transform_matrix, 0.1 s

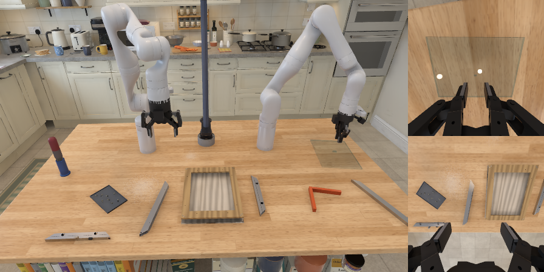R 427 -170 317, 0 0 -100, 0 100 0, 85. L 149 684 110, 0 0 -100, 99 -14 0, 31. Camera 1246 -21 798, -86 1 -52, 2 100 -2
right matrix: -1.000 -0.002 -0.002 0.427 -0.002 1.000 -0.003 -0.170 0.002 -0.003 -1.000 0.317; gripper: 0.085
left matrix: 0.135 0.991 0.004 0.149 0.991 -0.135 0.005 0.684 0.005 0.003 -1.000 0.110; gripper: 0.031

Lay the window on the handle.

left matrix: 0.135 0.991 0.003 0.148 0.991 -0.135 0.004 0.684 0.004 0.003 -1.000 0.097; gripper: 0.030
